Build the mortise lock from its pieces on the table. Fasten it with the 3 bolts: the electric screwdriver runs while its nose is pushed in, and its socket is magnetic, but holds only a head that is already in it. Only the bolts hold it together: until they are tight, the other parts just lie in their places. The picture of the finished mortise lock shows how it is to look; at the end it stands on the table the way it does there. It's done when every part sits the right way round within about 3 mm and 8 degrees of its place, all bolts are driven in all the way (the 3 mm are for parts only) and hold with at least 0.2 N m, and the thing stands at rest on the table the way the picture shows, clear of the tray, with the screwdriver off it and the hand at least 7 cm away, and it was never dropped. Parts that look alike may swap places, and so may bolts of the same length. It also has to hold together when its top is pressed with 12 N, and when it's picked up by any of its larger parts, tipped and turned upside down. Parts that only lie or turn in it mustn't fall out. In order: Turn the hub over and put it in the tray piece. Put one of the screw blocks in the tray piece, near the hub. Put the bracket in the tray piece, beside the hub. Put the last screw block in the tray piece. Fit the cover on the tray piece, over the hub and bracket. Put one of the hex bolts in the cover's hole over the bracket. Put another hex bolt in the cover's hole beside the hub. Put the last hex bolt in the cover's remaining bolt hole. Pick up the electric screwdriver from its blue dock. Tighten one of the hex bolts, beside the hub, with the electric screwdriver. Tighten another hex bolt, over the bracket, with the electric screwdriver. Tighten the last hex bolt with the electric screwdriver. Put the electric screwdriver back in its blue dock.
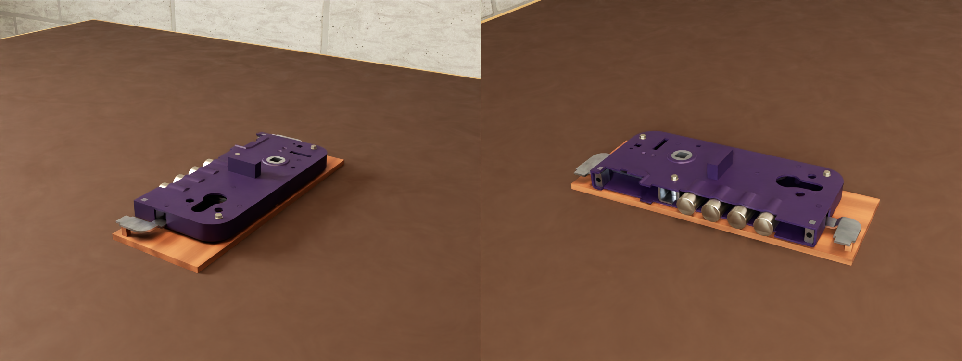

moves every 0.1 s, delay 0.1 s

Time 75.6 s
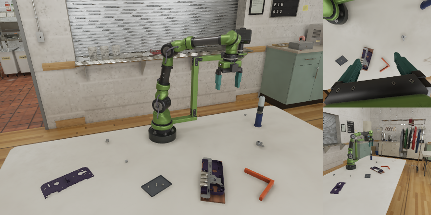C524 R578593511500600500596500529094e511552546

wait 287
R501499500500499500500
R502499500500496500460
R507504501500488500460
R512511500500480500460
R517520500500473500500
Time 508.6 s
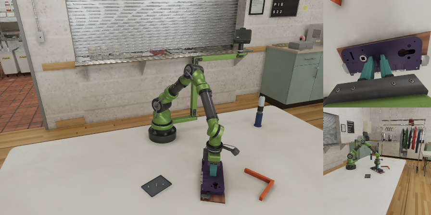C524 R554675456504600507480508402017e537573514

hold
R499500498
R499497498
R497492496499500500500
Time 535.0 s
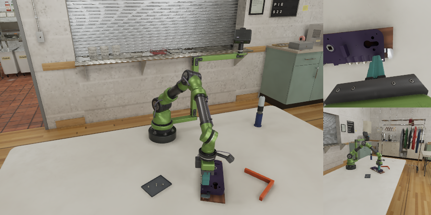C524 R542672436500600500493500400006e533578504

R504499507500468500500
R505499507500465500500
R505498508500465500500
R505499508500465501500
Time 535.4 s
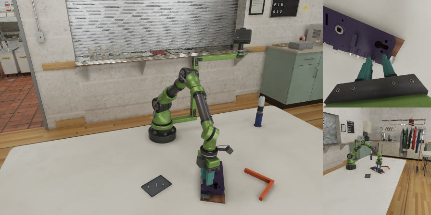C524 R544671440500600499547500412030e529575506

R505499508500465501500
R505499508500465500500
R504499507500466500500
R505499508501466500500
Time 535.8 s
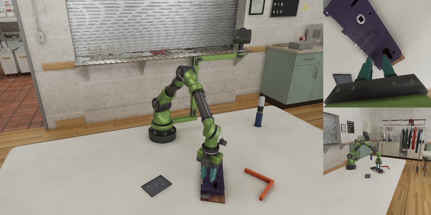C524 R546670443499600499585500448030e526572507

R505500507501465500500
R505499507500465500500
R505499508500465500500
R506500508500465500500
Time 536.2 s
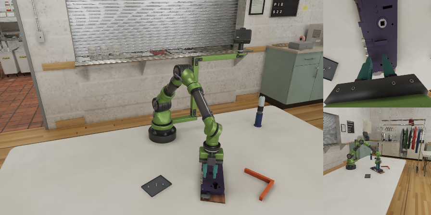C524 R549670447500600499600500498030e523570507

R505500508500465500500
R505499508500465501500
R505499507500465501500
R505500508500465500500
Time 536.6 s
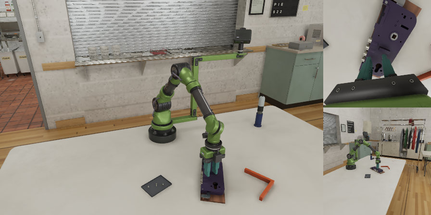C524 R551670450499600499587501549030e521569508

R505499508500465500500
R506499508501466500500
R506499508501466500500
R504500507500468500500
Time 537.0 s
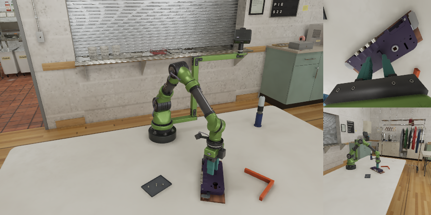C524 R553670453500600499550501586030e518568508

R504500506500471500500
R503501505500480500500
R501502503500489500500
R500502501500495500500
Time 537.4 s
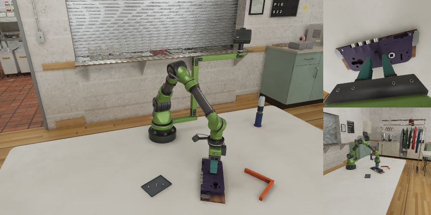C524 R554670455500600499521501598030e517568508

hold
hold
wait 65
R500502500
R500506500500499501500
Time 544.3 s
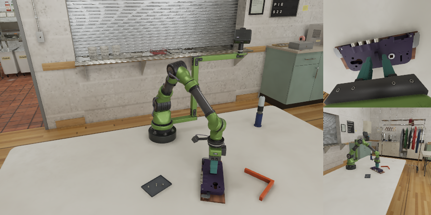C524 R554670456500600499520501598030e517568507

R499509500
R499509500
R499508500
R500506500
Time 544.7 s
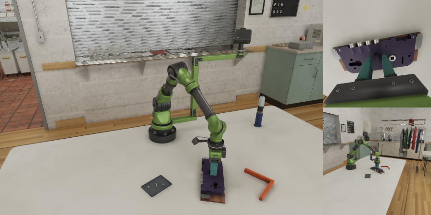C524 R554674456499600499519501598030e518570506

R500504500500500500470
hold
R500500500
hold
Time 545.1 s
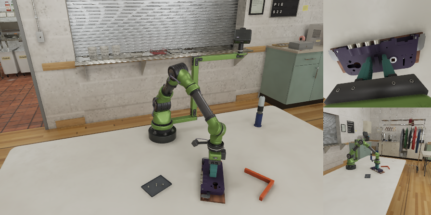C524 R554675456499600499519501598030e518570505

hold
hold
hold
hold
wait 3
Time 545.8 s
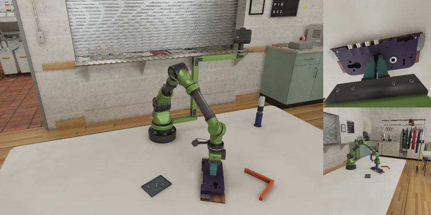C524 R554675456499600499519501598010e518570505

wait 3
R500500500500500501500
R500500500501500502500
R500499500
R500497500
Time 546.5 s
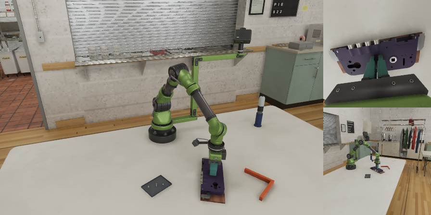C524 R554675456498600500519500598010e519570505

R500496500
R500495500
R500494500
R500492500500500499500
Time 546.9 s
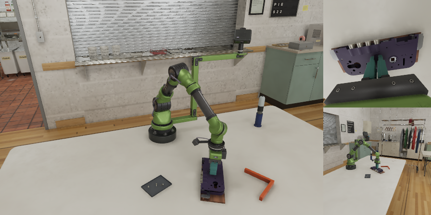C524 R554674456497600500519500598010e518570506

R500493500
hold
hold
hold
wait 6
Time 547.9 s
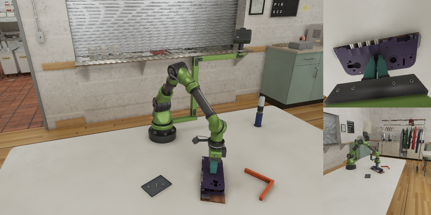C524 R554672456498600500519500598010e518569506

hold
R496499504
R491500510
R482500521
R473499530
R467498535500500499500
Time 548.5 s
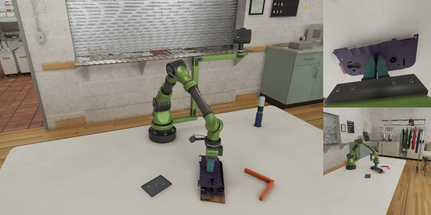C524 R548672462499600500519500598010e513564512

R464497535
R466498534
R470501533501500500500
R478509526
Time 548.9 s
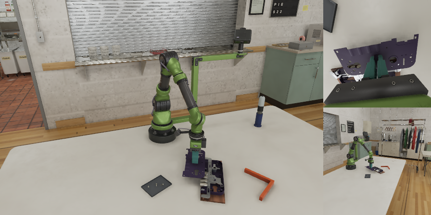C524 R533672477500600500519500598010e506557524

R486515516
R493516508
R498513503
R500507501500500499500
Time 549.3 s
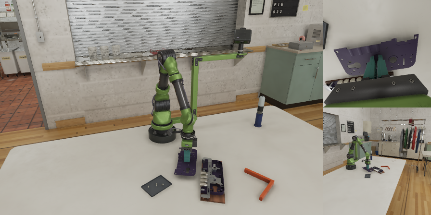C524 R528678483500600500519500598010e506558522

R500502500
hold
hold
hold
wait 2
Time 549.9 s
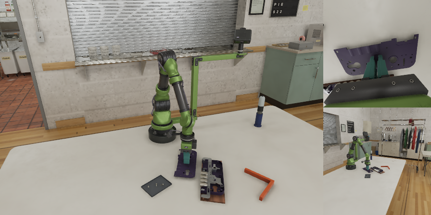C524 R528680483501600500519500598010e506558521

R500500500
R501502500
R501504501
R501504501
R500504500500500500520
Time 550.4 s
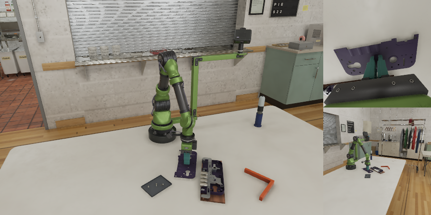C524 R528681484501600500519500598010e506558520

R500502500
hold
hold
hold
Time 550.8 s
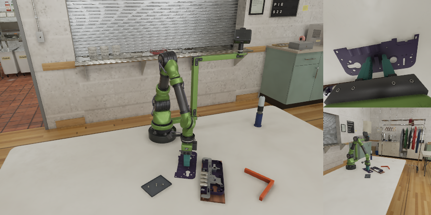C524 R528682484501600500519500598030e507559520

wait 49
R500497500
R500493500
R500488500
R501484499500499500487
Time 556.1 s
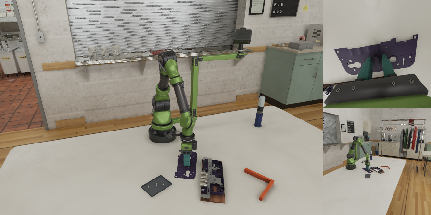C524 R528680484501600500519500598030e506557522

R502484495500495500500
R502486490500490500500
R503491482500483500500
R505495474500477500500
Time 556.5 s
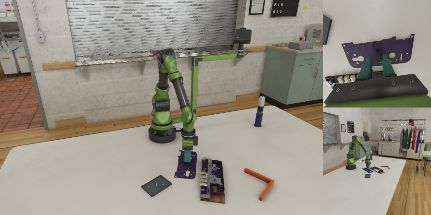C524 R529673480501600500508500600022e504557524

R506498470500473500500
R507500469499471500500
R506500468499471500500
R507499468499471500500
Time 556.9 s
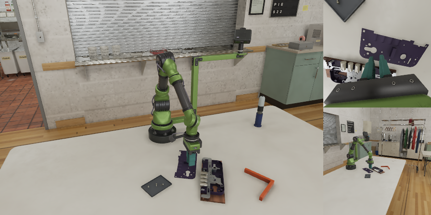C524 R532673467500600500467500595017e504561514

R507499468499471500500
R507499469500471500500
R507499469500471500500
R508499469499471500500
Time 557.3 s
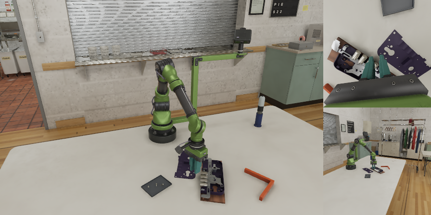C524 R535672453500600500430500572017e503568505

R508499469499471500500
R507500469499471500500
R506502473500474500500
R505503478500479500500
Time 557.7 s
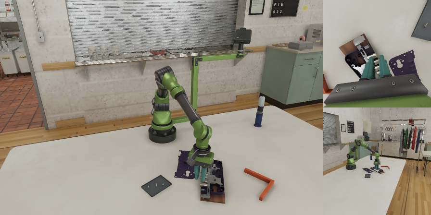C524 R538672440500600500407500536017e503576496

R503504486499487500500
R501504493499494500500
hold
hold
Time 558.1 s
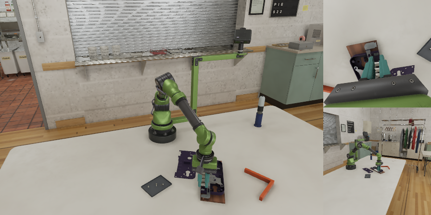C524 R539673435500600500402500520017e503579493

hold
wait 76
R500502500
R500507500
R501510501501500500500
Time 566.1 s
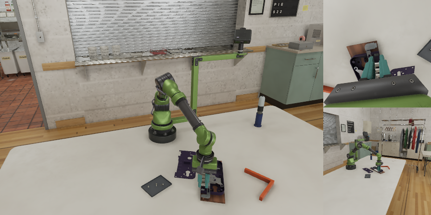C524 R539674435500600499402500520017e503579493

R501510501
R501508500
R500507500
R500505500500500500483
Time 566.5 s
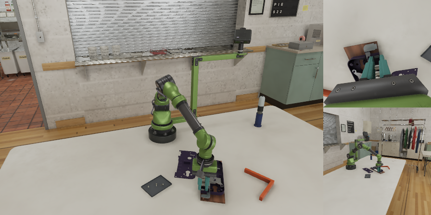C524 R540678435500600500402500520017e503581491

hold
R500500500
hold
hold
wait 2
